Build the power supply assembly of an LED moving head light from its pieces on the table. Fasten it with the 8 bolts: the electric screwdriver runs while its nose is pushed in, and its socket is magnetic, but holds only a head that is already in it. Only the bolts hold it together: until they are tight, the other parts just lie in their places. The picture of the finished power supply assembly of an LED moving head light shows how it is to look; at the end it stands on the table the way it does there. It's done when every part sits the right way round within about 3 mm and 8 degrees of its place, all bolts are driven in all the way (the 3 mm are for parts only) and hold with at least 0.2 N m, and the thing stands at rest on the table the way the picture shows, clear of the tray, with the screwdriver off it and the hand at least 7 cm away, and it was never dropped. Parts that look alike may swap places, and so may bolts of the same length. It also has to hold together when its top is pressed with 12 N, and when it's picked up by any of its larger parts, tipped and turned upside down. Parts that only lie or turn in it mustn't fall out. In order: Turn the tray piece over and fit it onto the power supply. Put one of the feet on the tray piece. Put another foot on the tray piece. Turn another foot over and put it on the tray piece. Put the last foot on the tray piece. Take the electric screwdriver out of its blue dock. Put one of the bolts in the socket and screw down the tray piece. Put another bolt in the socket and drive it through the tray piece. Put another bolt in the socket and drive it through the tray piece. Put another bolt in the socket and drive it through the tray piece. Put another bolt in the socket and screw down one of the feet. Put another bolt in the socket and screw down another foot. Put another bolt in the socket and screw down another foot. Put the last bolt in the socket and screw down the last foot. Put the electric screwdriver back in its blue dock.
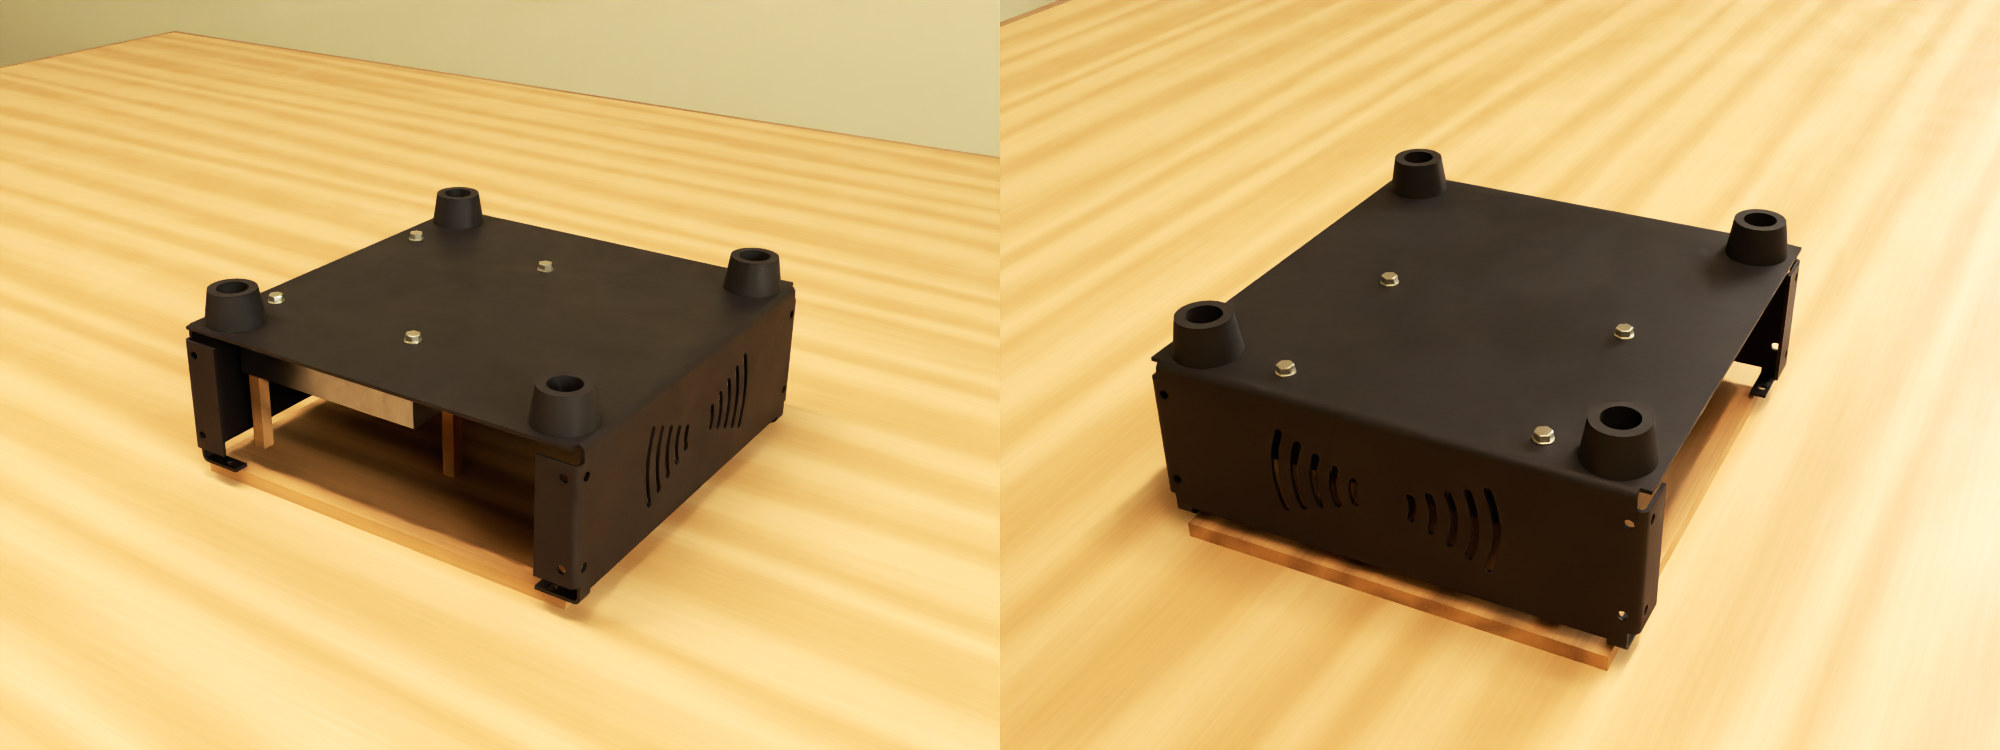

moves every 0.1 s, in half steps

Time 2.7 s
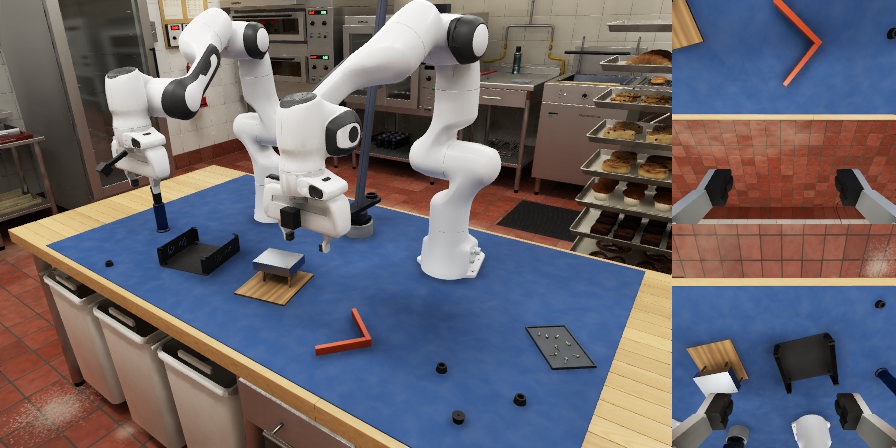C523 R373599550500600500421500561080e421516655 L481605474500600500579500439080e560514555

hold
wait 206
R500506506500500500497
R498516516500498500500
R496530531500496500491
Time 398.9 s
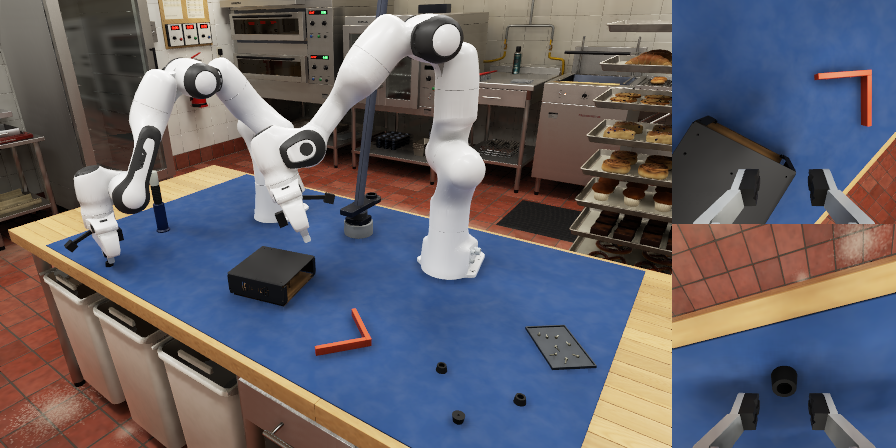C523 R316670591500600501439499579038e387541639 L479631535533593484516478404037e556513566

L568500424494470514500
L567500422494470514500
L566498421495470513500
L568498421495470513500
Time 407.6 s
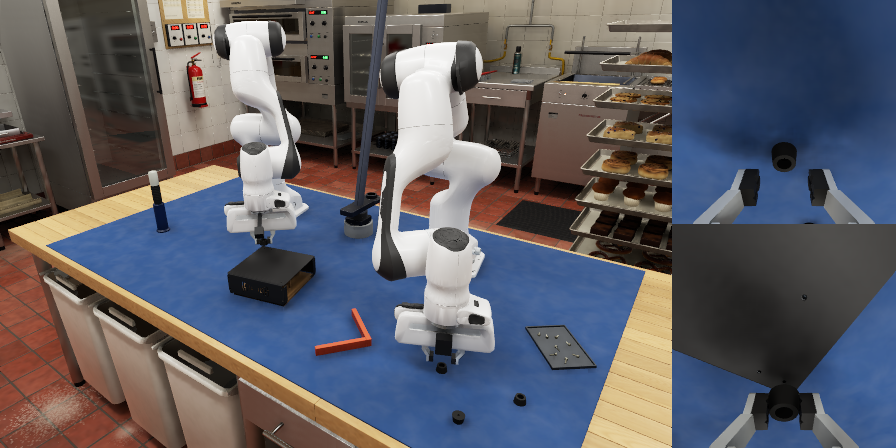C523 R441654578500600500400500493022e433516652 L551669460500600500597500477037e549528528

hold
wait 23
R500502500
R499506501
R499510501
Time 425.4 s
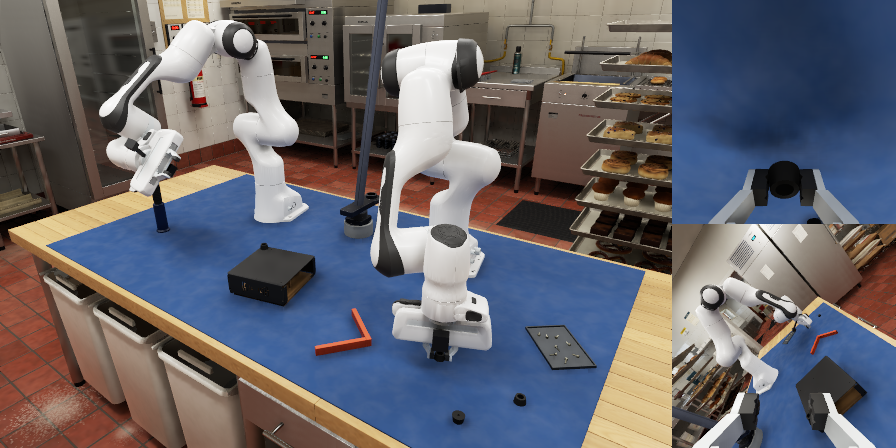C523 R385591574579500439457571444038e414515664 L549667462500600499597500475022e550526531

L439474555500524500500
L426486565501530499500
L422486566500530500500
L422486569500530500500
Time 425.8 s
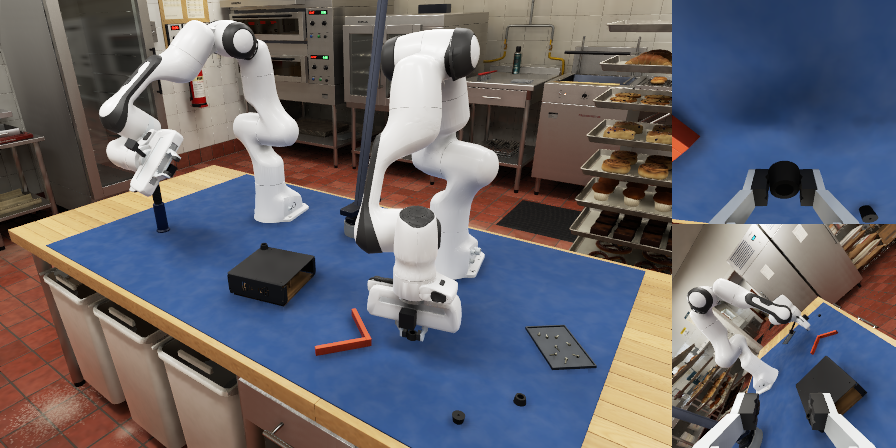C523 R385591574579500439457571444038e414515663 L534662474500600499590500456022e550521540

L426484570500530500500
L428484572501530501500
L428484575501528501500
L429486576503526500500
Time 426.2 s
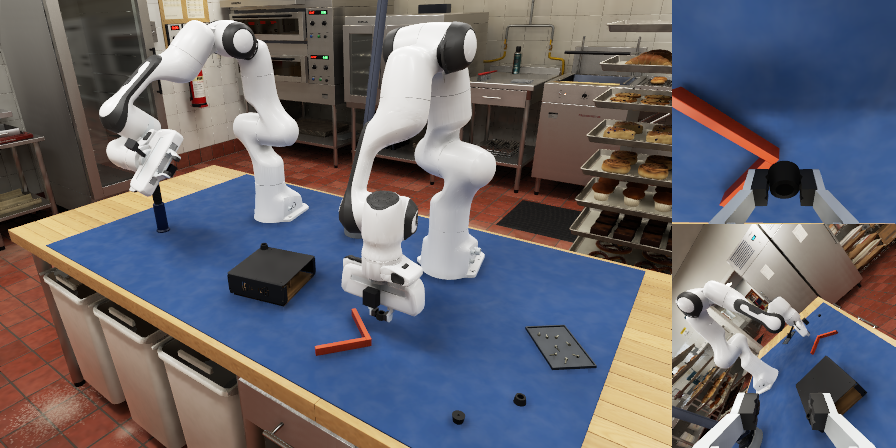C523 R385591574579500439457571444038e414515664 L518659490499600499578500438022e552517549

L430486578500526500500
L432488576501526501500
L432488576501528501500
L433488578503528500500
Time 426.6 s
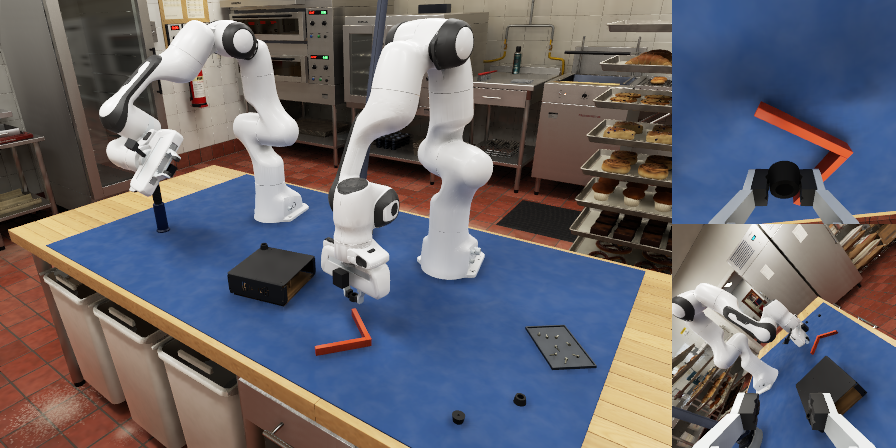C523 R385591574579500439457571444038e414515663 L504656506499600499565500424022e552516555

L433488578500526500500
L434488579500526500500
L440486582501528501500
L447486584501528501500
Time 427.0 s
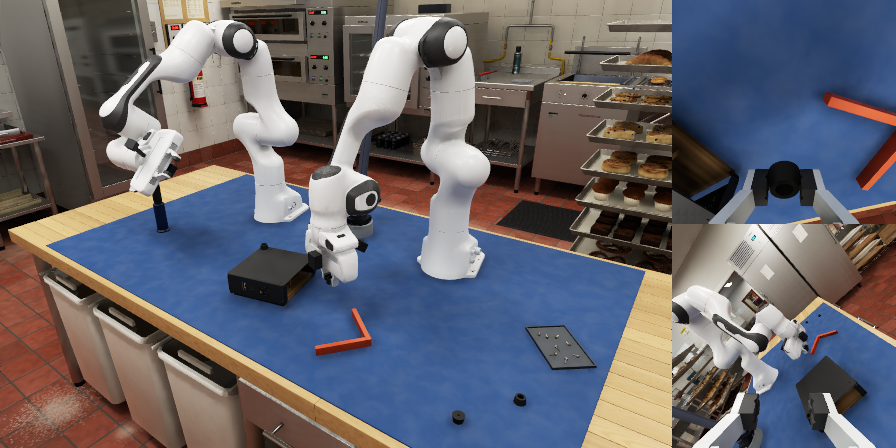C523 R385591574579500439457571444038e414515663 L490654522500600499548500413022e552515560

L456488587500528500500
L461488592500528500500
L465488597501528501500
L467488598503528500500
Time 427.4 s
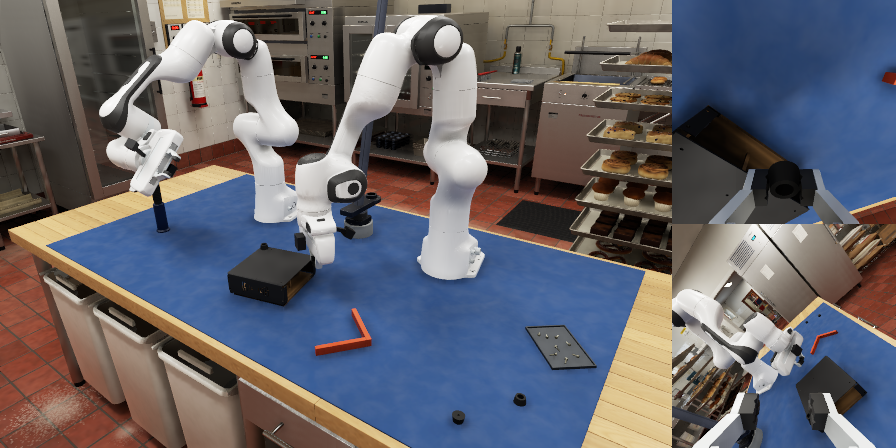C523 R385591574579500439457571444038e414515663 L481651542499600499530499404022e553514565

L471488597501528499500
L477494583500526500500
L484506568501520501500
L491520539503512500500
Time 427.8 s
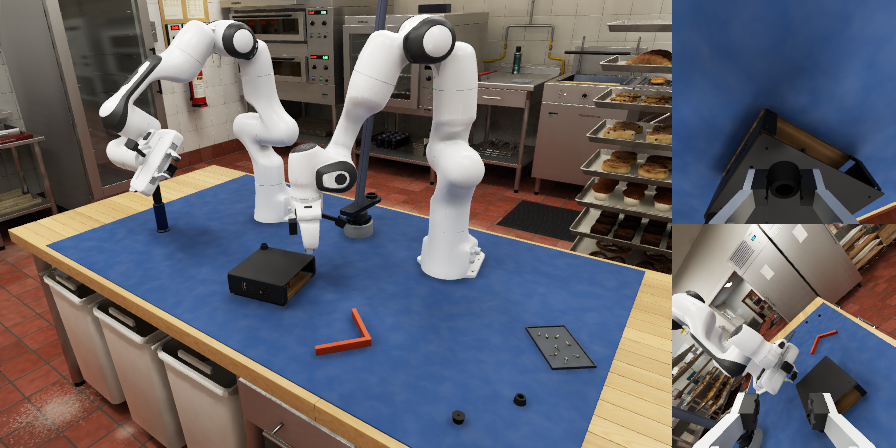C523 R385591574579500439457571444038e414515663 L476650559499600500512500401022e552514569

L497528517
L500520503
L500508500
hold
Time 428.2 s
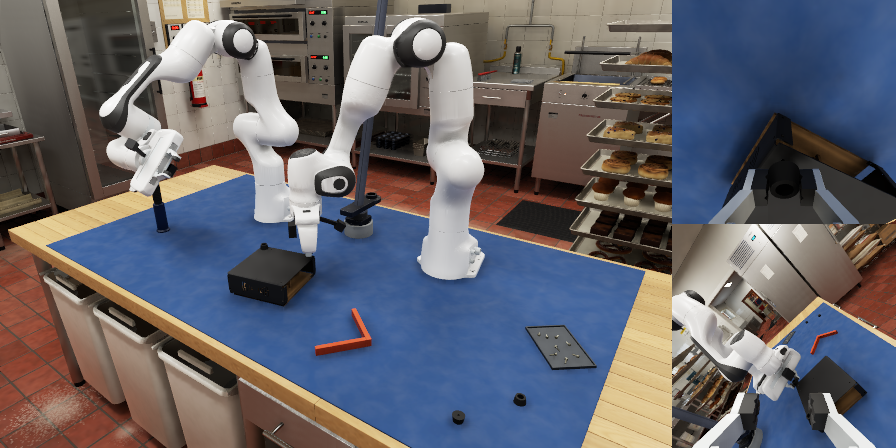C523 R385591574579500438457571444038e414515664 L475654562499600500510500400022e548515569

hold
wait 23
L500502500
L500506500
L501510501
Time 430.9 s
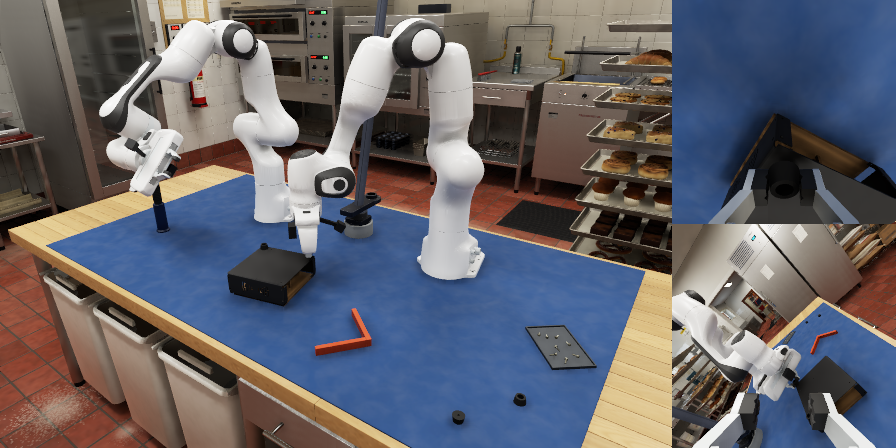C523 R385591574579500438457571444038e414515664 L475655562500600500510500400022e547516569

L500510503
L499510501
L497508500e491504508
L500506500
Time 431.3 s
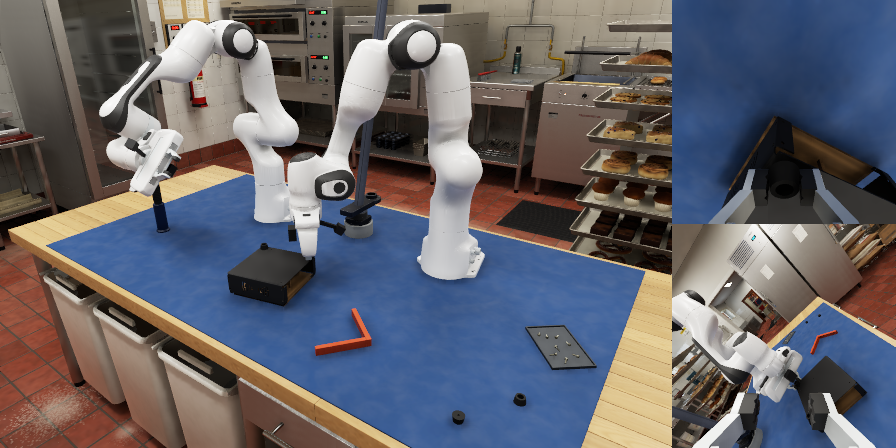C523 R385591574579500439457571444038e414515664 L475657562499600501510501400022e545517569

L500504500
L500504500
hold
hold
hold
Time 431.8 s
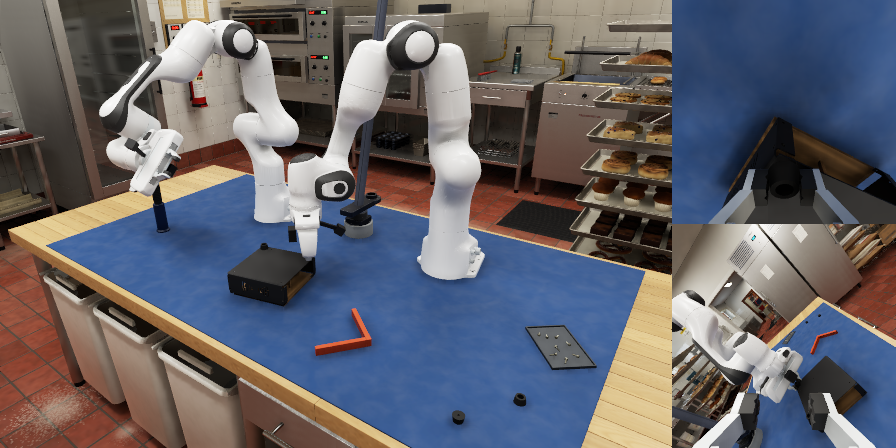C523 R385591574579500438457571444038e414515664 L475657562500600500510500400022e544517570

L500500500500500500515
hold
hold
hold
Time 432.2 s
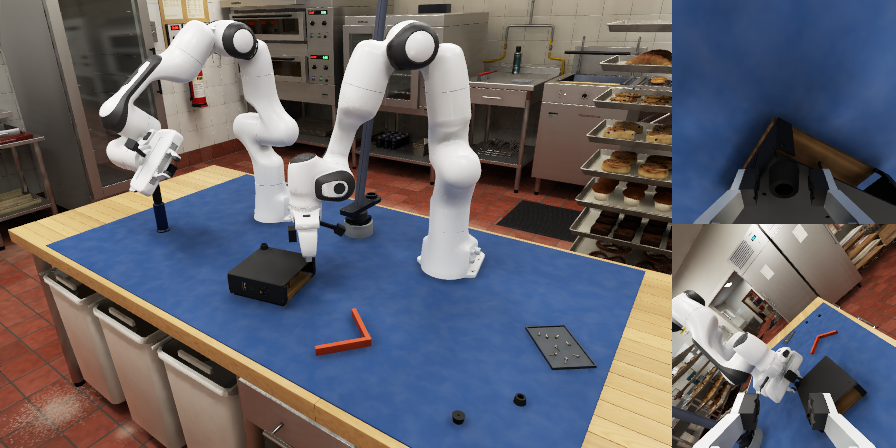C523 R385591574579500438457571444038e414515664 L475657562500600500510500400037e544517570

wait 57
L500498500
L500484500
L501468499
L502452490500498500500
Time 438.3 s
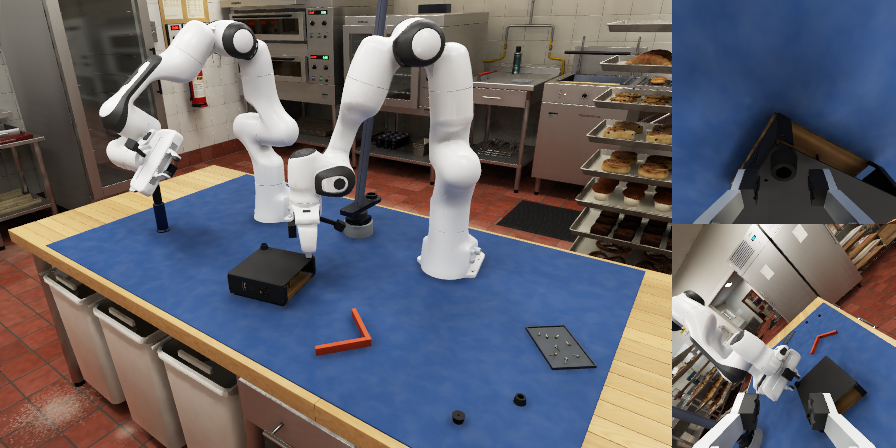C523 R385591574579500439457571444038e414515664 L475653562499600500510500400037e548516570

L503446475500494500500
L510448446500486500500
L517458423500482500500
L523462409500478500500
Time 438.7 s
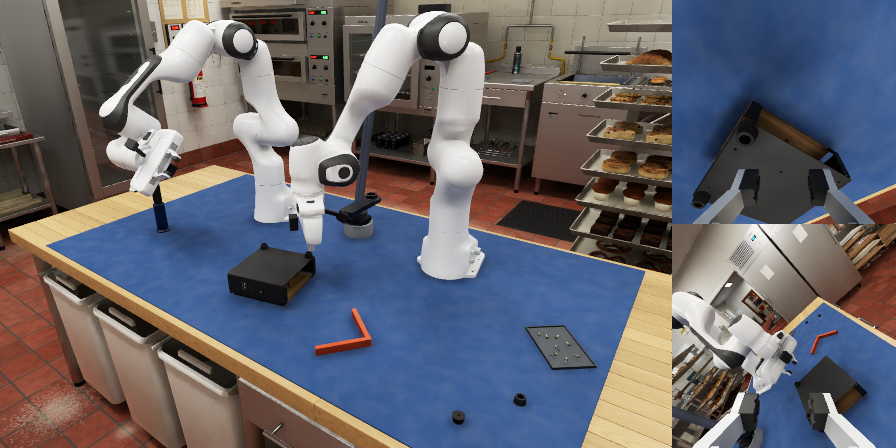C523 R385591574579500438457571444038e414515664 L478643549499600500520500402037e559512568

L529464406501478499500
L532468406501476499500
L530474407499476499500
L535480409499476499500
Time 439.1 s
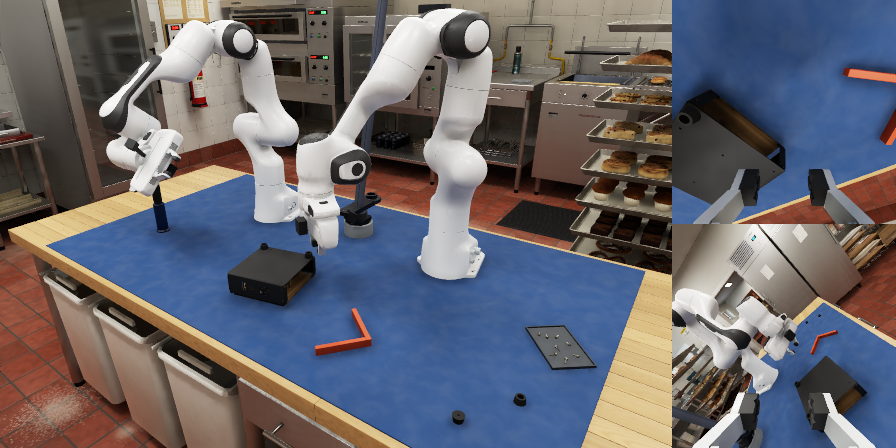C523 R385591574579500438457571444038e414515664 L485637530499600500536500407037e567511565

L542484408499476499500
L550490408500476500500
L556496411500476500500
L559500414499476499500
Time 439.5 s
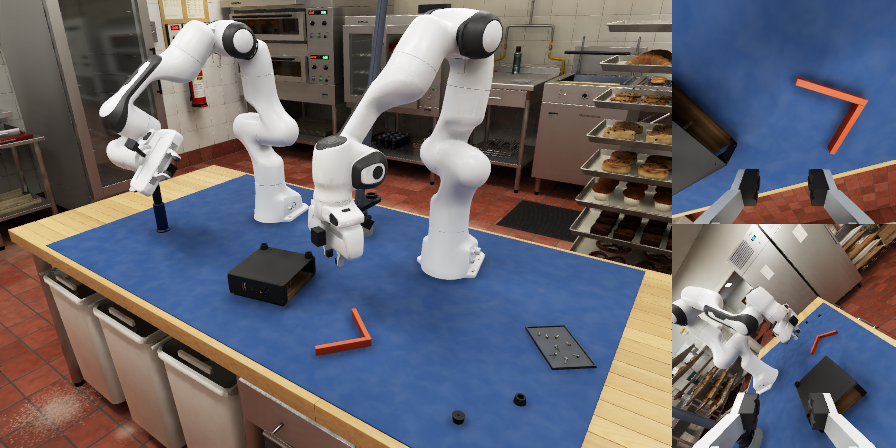C523 R385591574579500438457571444038e414515664 L496635511499600501552501415037e571511563

L559500417499476499500
L557500418499476499500
L557500418499476499500
L556500419499476499500
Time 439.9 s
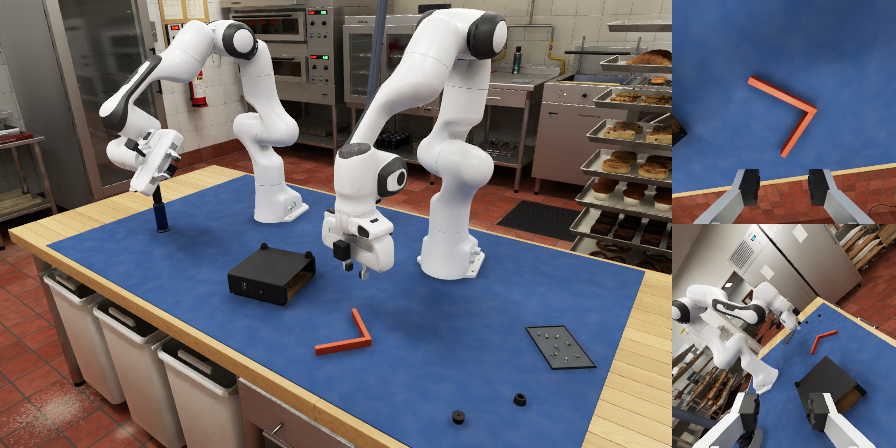C523 R385591574579500438457571444038e414515664 L508635493500600500566500425037e572511560

L556500416500476500500
L557498415499476501500
L560500415499476499500
L560502415499474499500
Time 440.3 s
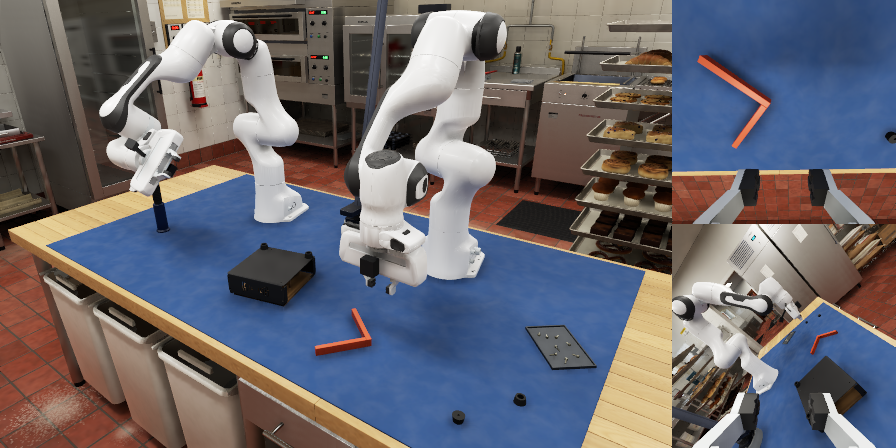C523 R385591574579500438456571444038e414515664 L521635475500600500579500438037e569512556

L559506417499476499500
L556510416497476500500
L551516418500476500500
L550526419500476500500
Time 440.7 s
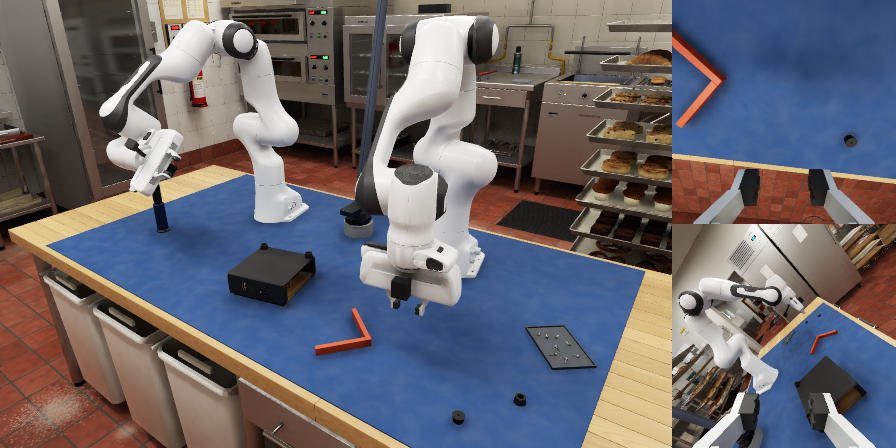C523 R385591574579500438456571444038e414515664 L532637458499600501588501453037e563515548

L550536422499478499500e443532449
L547544425499478499500
L543550426497480500500
L541558427497480500500
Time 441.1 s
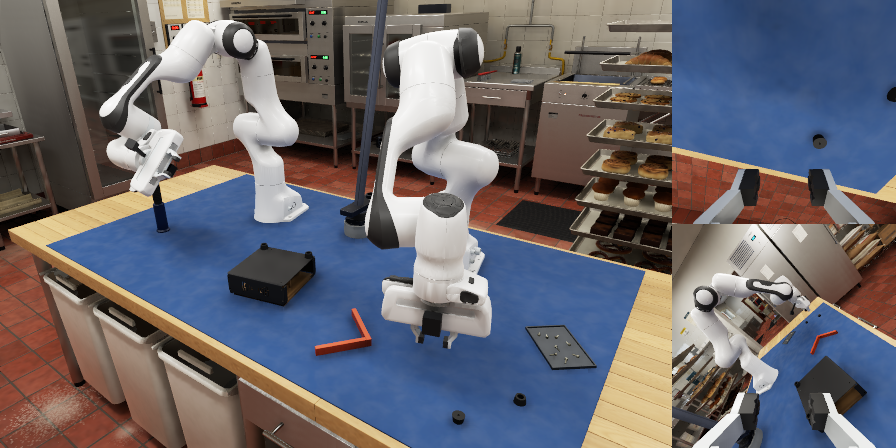C523 R385591574579500438456571444038e414515664 L543647442499600500595501468037e552523536

L537564429499480499500
L536566430499482499500
L534564434497484500500
L525564454499488501500
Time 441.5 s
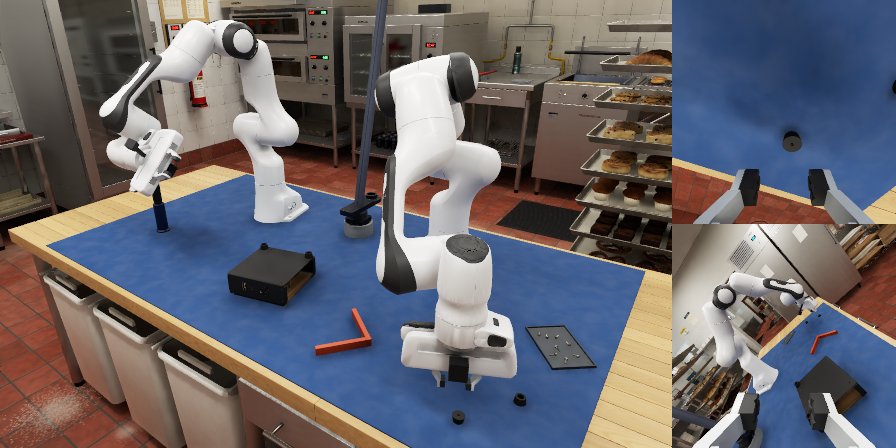C523 R385591574579500438456571444038e414515664 L550660428500600500598500480037e546535521

L512560472499492501500
L503550489
L499536496
L499520499
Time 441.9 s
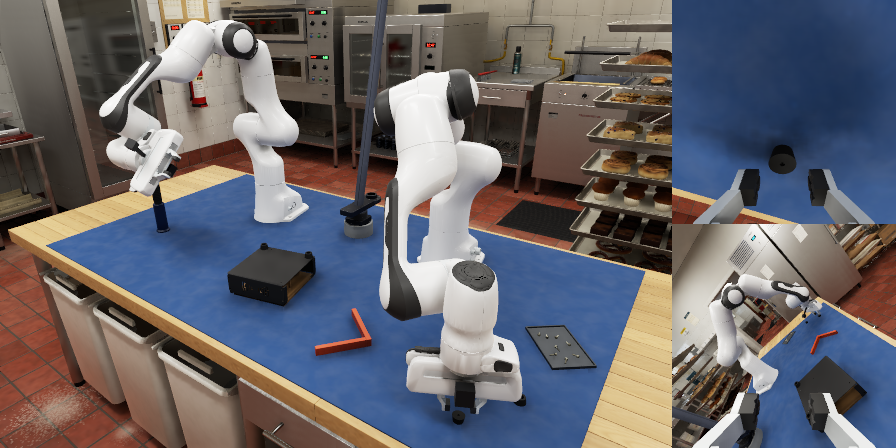C523 R385591574579500438457571444038e414515664 L552670425500600500598500483037e545543514

hold
hold
hold
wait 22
L500502500
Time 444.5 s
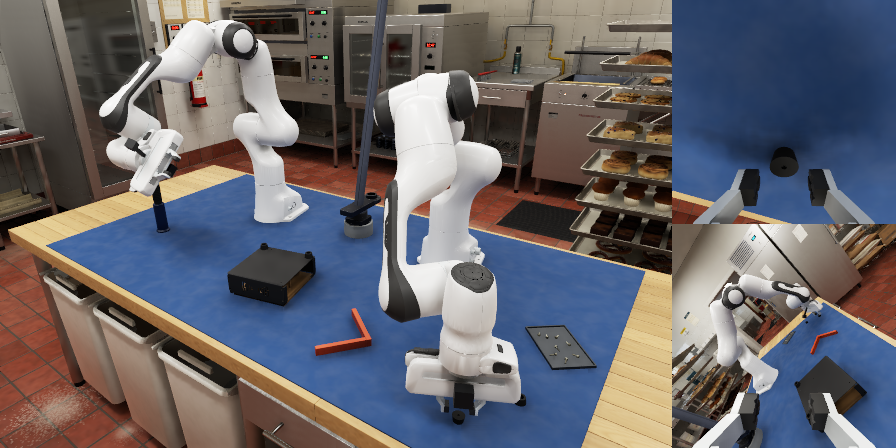C523 R385591574579500438457571444038e414515664 L551670425500600499598500482037e545543514

L500506497
L500508497
L501510499
L501508499
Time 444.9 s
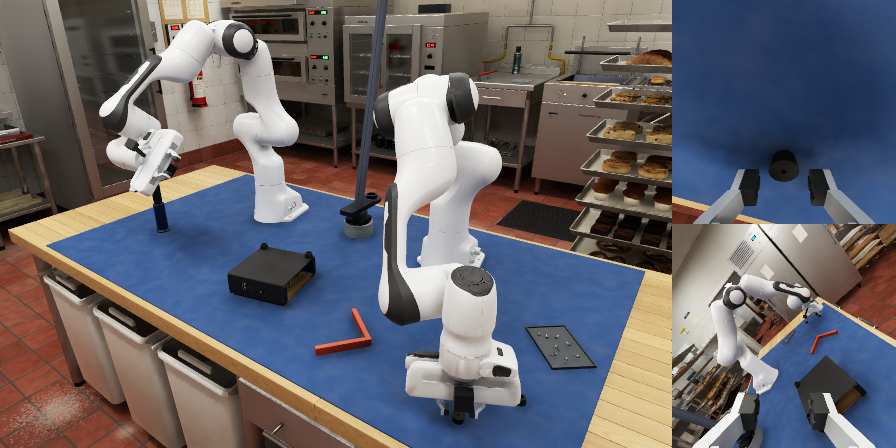C523 R385591574579500438457571444038e414515664 L551672425500600500598500482037e545545513

L500510500
L499508499
L500510500
L500506500
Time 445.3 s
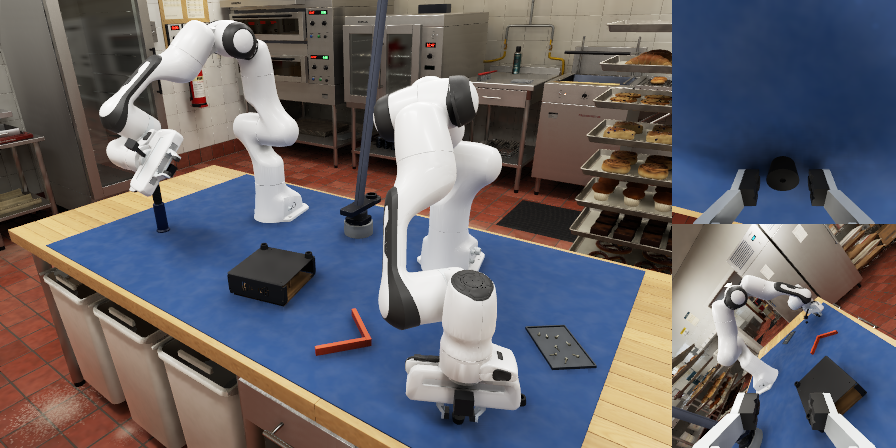C523 R385591574579500438457571444038e414515664 L551674425500600500598500483037e544546512

L499506501
hold
L500502500
hold
L500500500500498500482
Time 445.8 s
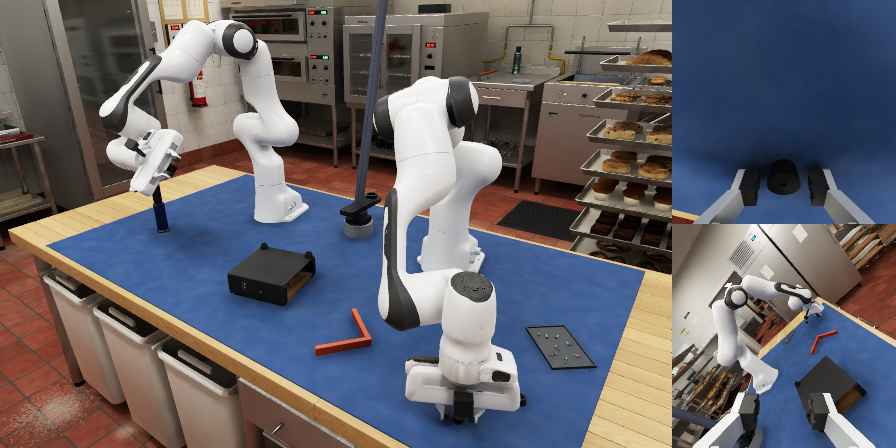C523 R385591574579500438457571444038e414515664 L551674425500600499598500483037e544546512

hold
hold
hold
L500500500500502500493
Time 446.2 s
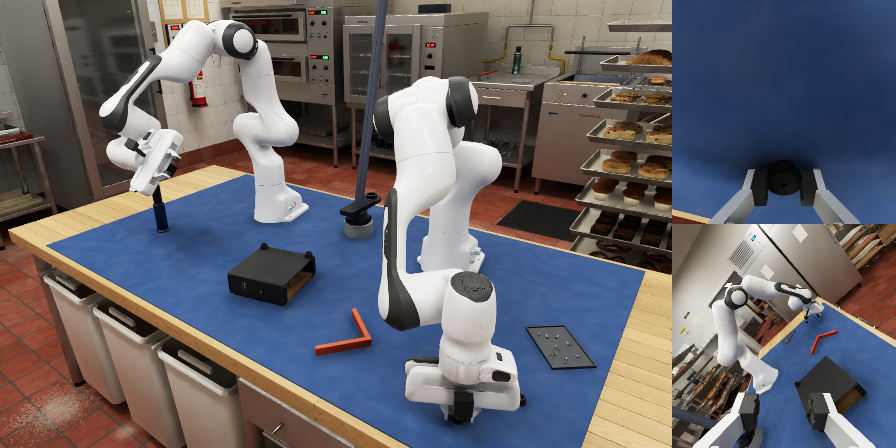C523 R385591574579500438457571444038e414515664 L551674425500600499599500483023e544546512

hold
hold
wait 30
L500488500
L500472500
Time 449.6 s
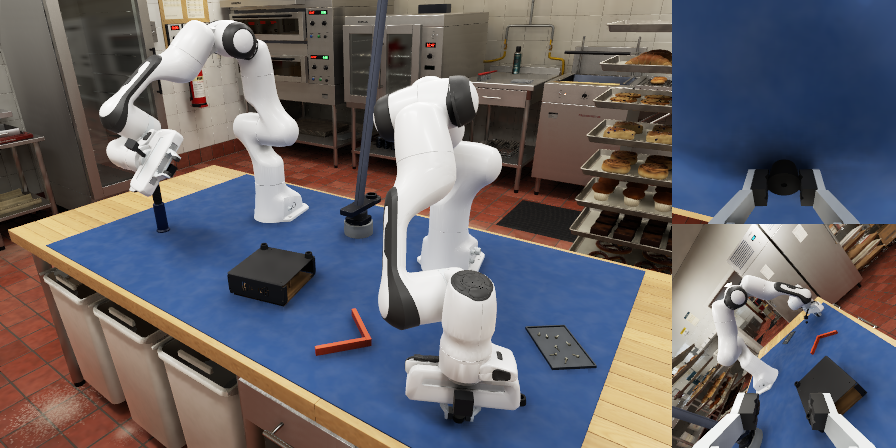C523 R385591574579500439457571444038e414515664 L551673425500600499598500482023e544546512

L494456506501498501500
L488452514503498503500
L471454530508498509500
L449462548515496516500e506464533
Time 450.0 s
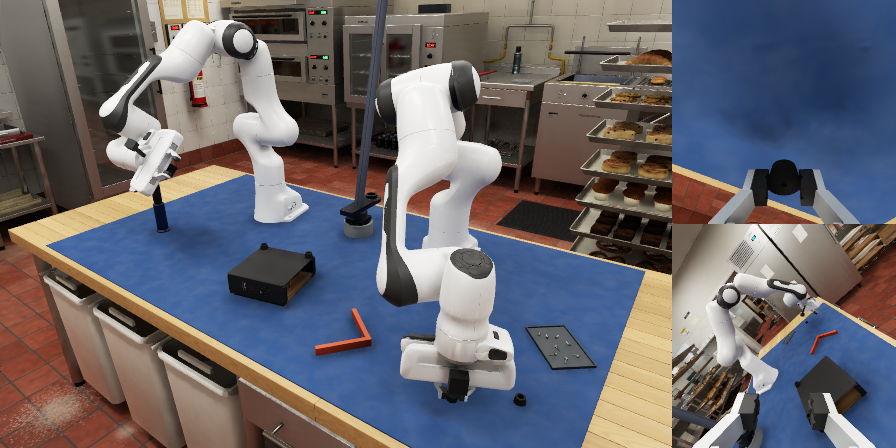C523 R385591574579500439457571444038e414515664 L547663429495600503599506484023e546539517

L433468563518496519500
L429472570519496520500
L429472570519494523500
L432472571522494523500
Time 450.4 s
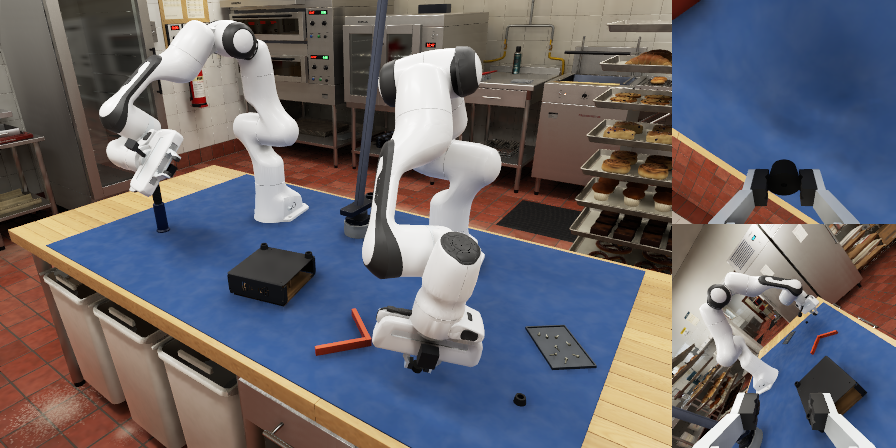C523 R385591574579500439457571444038e414515663 L532657444479597515597523490023e548531525

L433472572522496523500
L432472571522496523500
L430472572522494523500
L429472573522494523500
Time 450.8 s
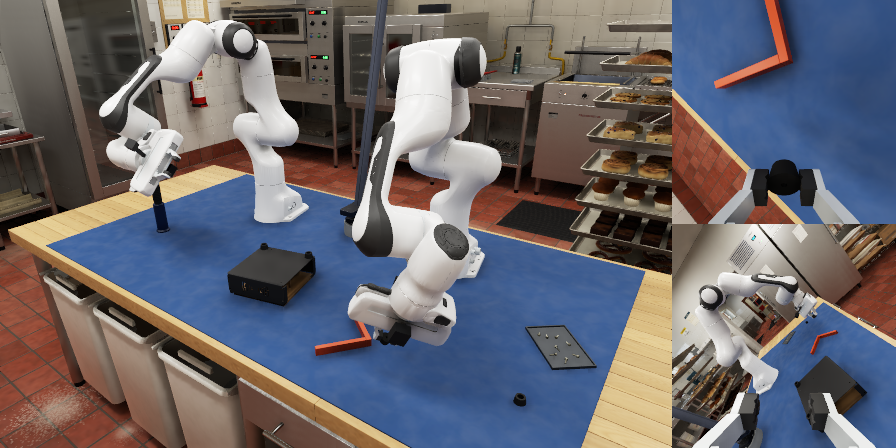C523 R385591574579500439457571444038e414515664 L518651459463589528592539499023e552526530

L430470572521496522500
L432468571521496522500
L432468571522496523500
L433470572524496522500
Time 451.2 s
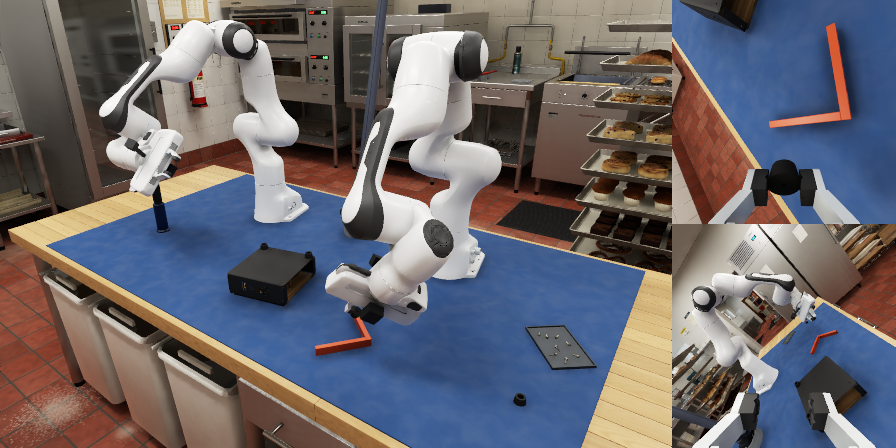C523 R385591574579500439457571444038e414515663 L503645474449577539585552508023e554522535

L432472573524498522500
L432470573521496522500
R507506496 L432470573522496520500
R519514491 L430470575524496522500
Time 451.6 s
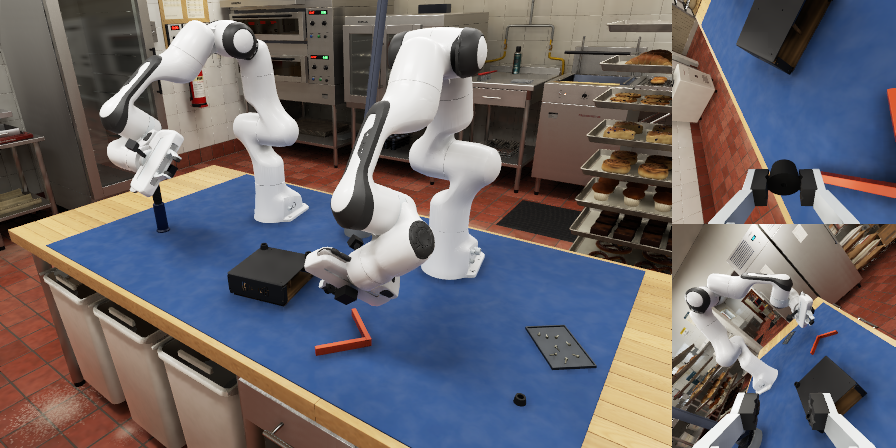C523 R386592574579500439457571444038e414515663 L489638489437561548576562519023e554520539

R536526480 L429472573524498522500
R547534471 L428470572522498520500
R557540465 L430470572522498520500
R563544462 L433472572524498522500
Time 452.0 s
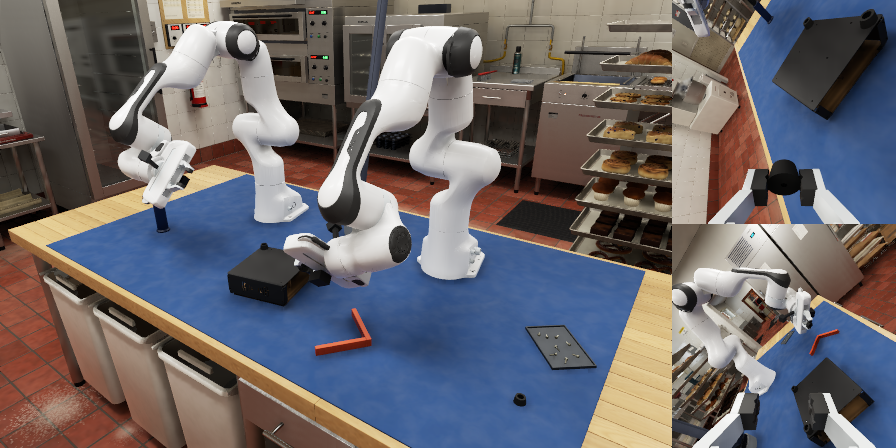C523 R397600567579500439457570444038e415516660 L474632504429543555566569531023e553520542

R566548459 L435470571524498522500
R569546456 L433468572522498520500
R567546458 L433468572522498520500
R567546458 L435472571524498522500
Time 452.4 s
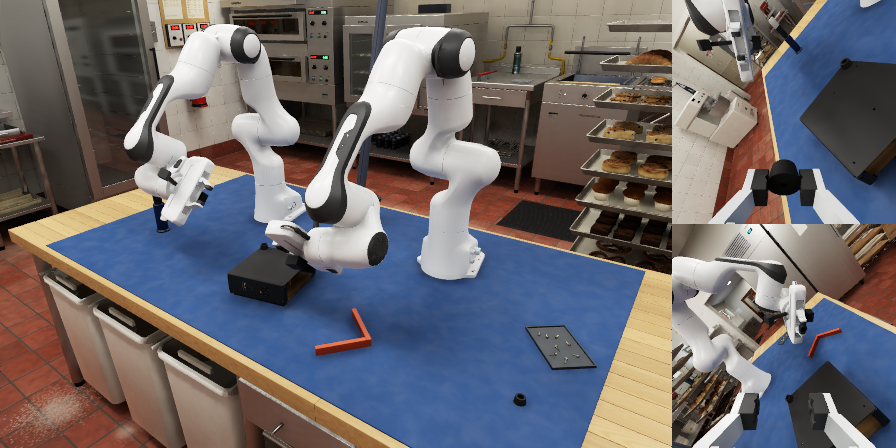C523 R411609558579500439457570444038e416518653 L460626519423523560555572543023e550520543

R565546458 L435474568525498520500
R566546456 L432472568524498519500
R562538458 L435474562518500516500
R557526462 L438482557514500512500
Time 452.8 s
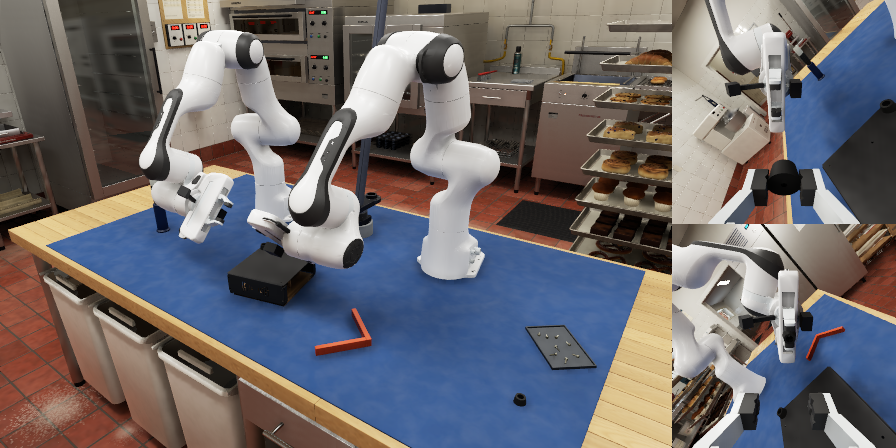C523 R425618550579500439457571444038e418521644 L446620533421504562546571554023e545522543

R545512469 L449490543508498509500
R534504478 L463494530e480506511
R517500486 L480498516
L490500507
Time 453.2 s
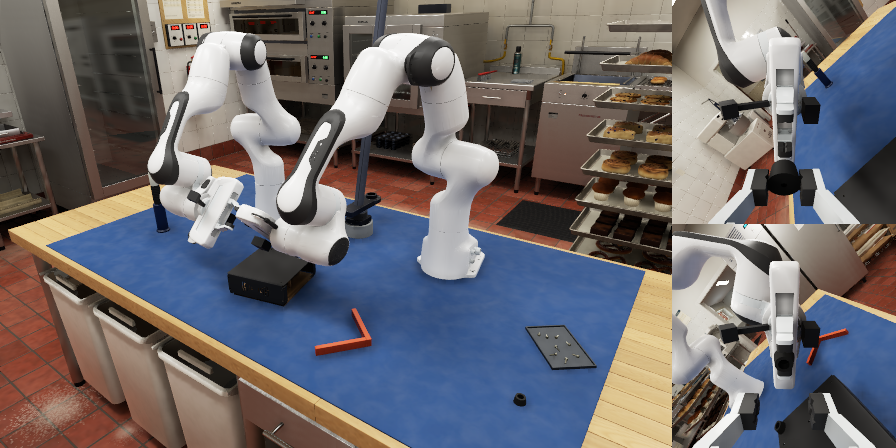C523 R431619545579500439457571444038e420522641 L439619538421500561543571556023e541523545

R500500500
hold
hold
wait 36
R503500497501500501500
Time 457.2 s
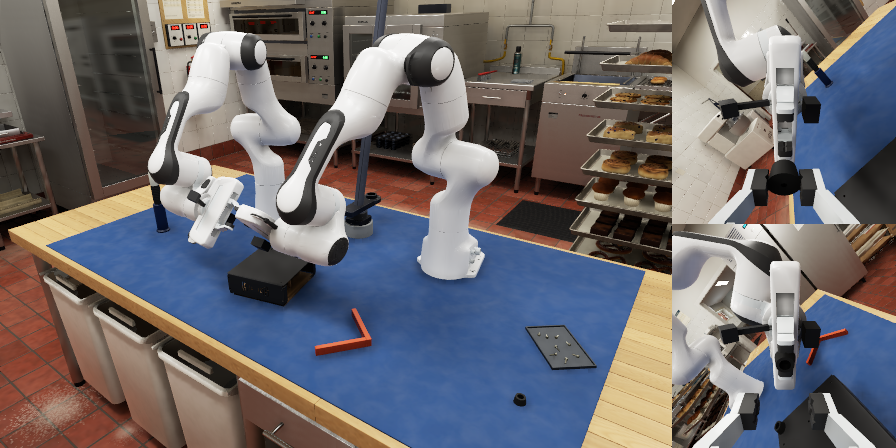C523 R431619546579500438456571444038e420522641 L439619538421500561543571556023e541523545

R514500489
R523500481503502503500
R526502478
R523502478
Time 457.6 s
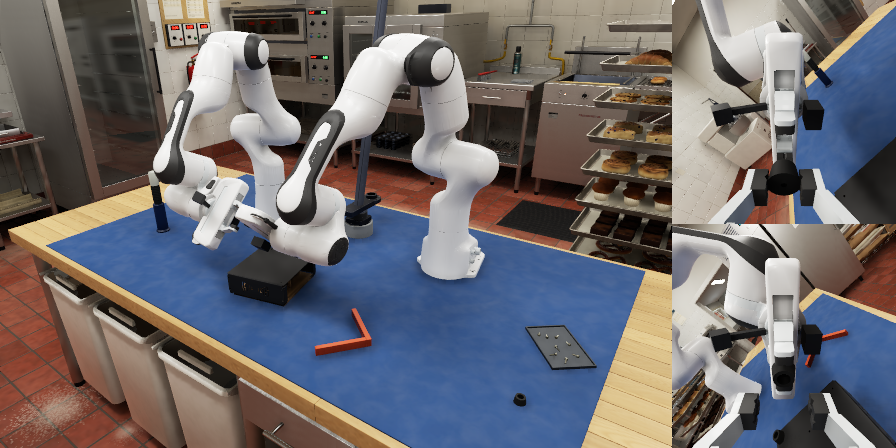C523 R435619542578502438455571446038e422522641 L439619538421500561543571556023e541523545

R522502482501500501500
R520502486
R517498486
R516500488
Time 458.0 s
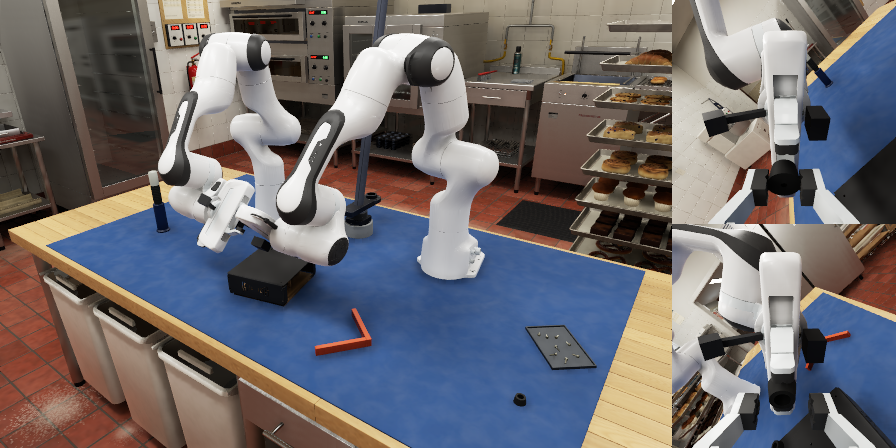C523 R439620538578503438455571446038e423523639 L439619538421500561543571556023e541523545

hold
hold
hold
R500500500500500500481
hold
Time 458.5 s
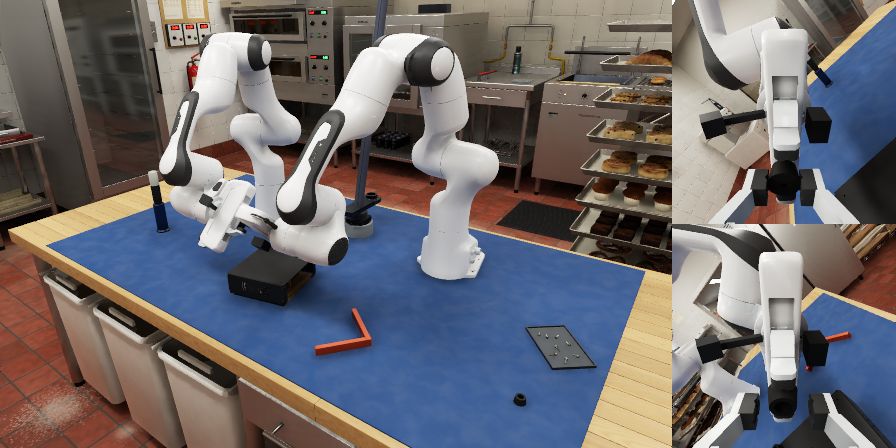C523 R440620538578503438455571446038e423523639 L439619538421500561543571556023e541523545

hold
hold
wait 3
R499500499500500500507
hold
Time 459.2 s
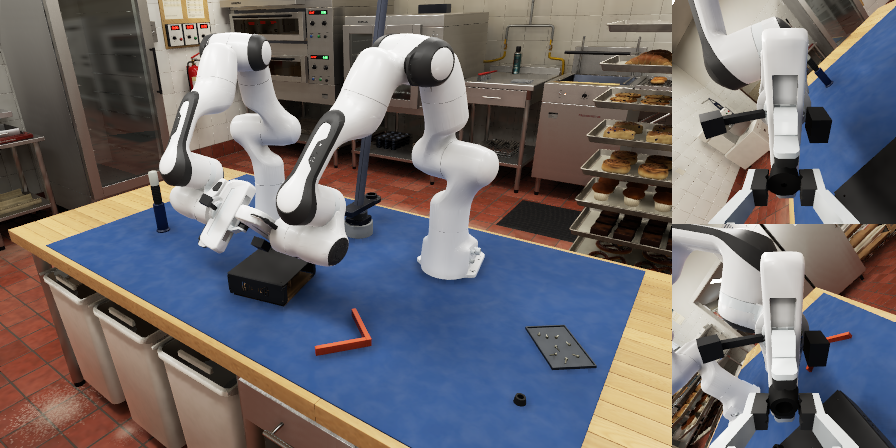C523 R440619538579503438455571446022e423523639 L439619538421500561543571556023e541523545

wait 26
L501500501500500500515
hold
hold
hold
